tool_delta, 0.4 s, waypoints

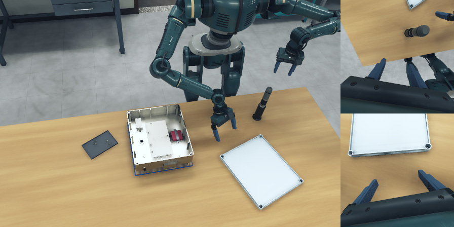R 332 1187 817, 32 87 -38, -77 0 -64, 110. L 589 956 1027, 0 100 0, -97 0 23, 60. Base. Camera 1978, 3 79 62, 100 -4 0

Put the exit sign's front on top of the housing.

R547495489498486505500 L500500500 B500500500
